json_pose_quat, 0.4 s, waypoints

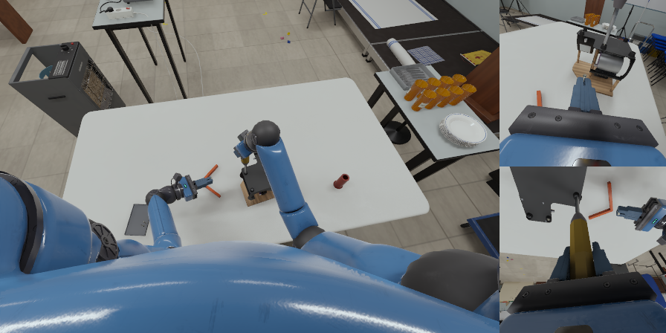R 491 70 340, 31 34 -89, -74 68 0, 36. L 435 215 155, 54 -79 -28, -83 -56 -1, 2. Base. Camera 93 6 977, 46 4 -89, 9 -100 0
{"right": {"position": [0.491, 0.070, 0.340], "rotation": [0.219, -0.390, 0.889, 0.097], "gripper": 0.036}, "left": {"position": [0.435, 0.215, 0.155], "rotation": [0.278, 0.706, -0.376, 0.532], "gripper": 0.002}, "base": [0.000, 0.000, 0.000]}

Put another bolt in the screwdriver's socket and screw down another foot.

{"right": {"position": [0.491, 0.070, 0.335], "rotation": [0.219, -0.390, 0.889, 0.098], "gripper": 0.027}, "left": {"rotation": [0.279, 0.706, -0.376, 0.532], "gripper": 0.000}}
